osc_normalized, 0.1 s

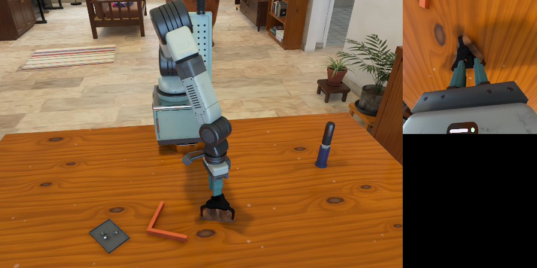R 435 71 102, 1 1 -100, -97 -25 -1, 22. Camera 1198 -45 817, -83 8 -55, 10 99 -1

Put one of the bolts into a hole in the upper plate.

[0.001, -0.001, 0.005, -0.002, 0.011, 0.000, 0.53]
